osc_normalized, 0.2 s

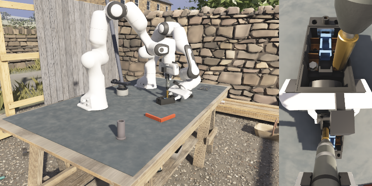R 404 31 188, 1 0 -100, 88 -47 0, 31. L 438 55 38, -41 -80 -44, -89 45 0, 61. Camera 1057 -1378 490, -52 81 -27, 84 54 2

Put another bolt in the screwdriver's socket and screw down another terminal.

[-0.002, 0.000, -0.004, 0.000, 0.000, 0.000, 1.00, 0.000, 0.000, 0.000, 0.000, 0.000, 0.000, -0.26]
